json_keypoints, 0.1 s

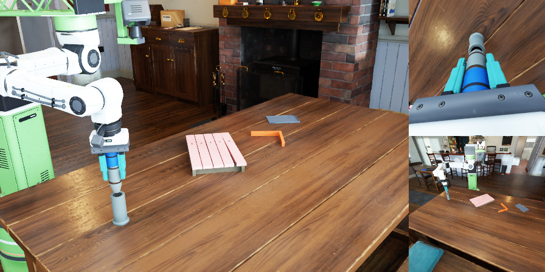R 696 -335 154, 0 0 -100, -85 -52 0, 35. Base. Camera 1328 -1084 625, -40 84 -36, 91 42 -3
{"arm": {"points": [696.3, -335.1, 273.7, 719.5, -320.4, 153.8, 672.7, -348.9, 153.7]}, "base": [0.0, 0.0, 0.000]}

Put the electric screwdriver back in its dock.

{"arm": {"points": [696.4, -335.0, 263.4, 704.9, -329.5, 143.4, 687.7, -339.9, 143.4]}}
